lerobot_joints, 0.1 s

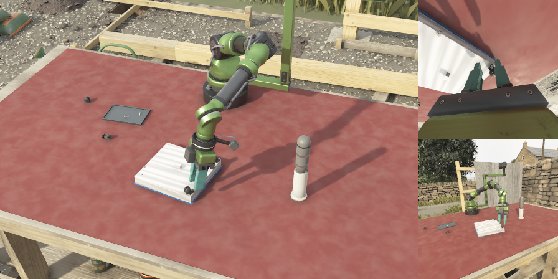R joints -48 64 -62 74 29 75 15, 541 109 58, 16 -13 -98, 75 67 3, 30. Camera 1655 613 1116, -74 -31 -60, -37 93 -2
{"j1.pos": -47.7, "j2.pos": 63.6, "j3.pos": -62.3, "j4.pos": 73.9, "j5.pos": 28.7, "j6.pos": 74.6, "j7.pos": 15.1, "grip.pos": 32}

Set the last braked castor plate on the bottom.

{"j1.pos": -48.7, "j2.pos": 58.5, "j3.pos": -63.7, "j4.pos": 80.4, "j5.pos": 26.8, "j6.pos": 74.9, "j7.pos": 13.2, "grip.pos": 35}
